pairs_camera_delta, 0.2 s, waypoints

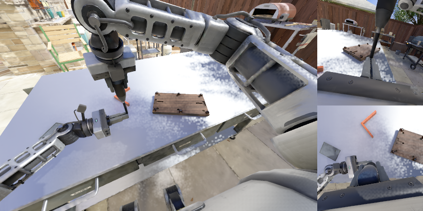R -136 -65 359, -16 47 87, 87 -34 34, 34. L -144 44 457, 89 -28 37, 46 63 -63, 3. Base. Head -18 45. Camera 463, 0 -71 -71

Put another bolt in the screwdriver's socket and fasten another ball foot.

R: position x=+0 y=+0 z=-1 rotation rx=-0.1 ry=+0.3 rz=+0.5 grip=-10 | L: position x=+0 y=-1 z=-2 rotation rx=+0.1 ry=+0.2 rz=-0.8 grip=+2 | base forward=+0 left=+0 turn_left=+0.0 | head pan=+0.5 tilt=+0.0
